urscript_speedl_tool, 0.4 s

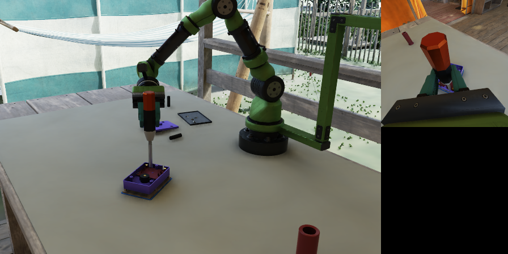R -113 377 1045, 10 48 -87, -99 -1 -12, 33. Camera 548, 0 35 94, 100 -1 0

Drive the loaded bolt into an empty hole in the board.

speedl(in_tool([-0.008, 0.001, 0.006, 0.00, 0.00, 0.00]), a=5)
rq_move(254)
